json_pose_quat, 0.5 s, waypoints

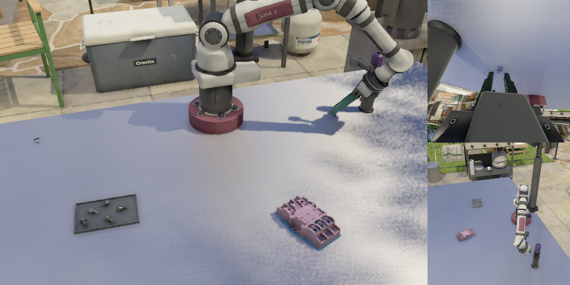R 89 366 28, -44 -40 -80, 67 -74 0, 24. Camera 1089 -298 744, -78 21 -59, 27 96 -1
{"arm": {"position": [0.089, 0.366, 0.028], "rotation": [0.114, 0.887, 0.340, -0.292], "gripper": 0.024}}

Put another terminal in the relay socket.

{"arm": {"position": [0.089, 0.366, 0.014], "rotation": [0.113, 0.888, 0.338, -0.292]}}
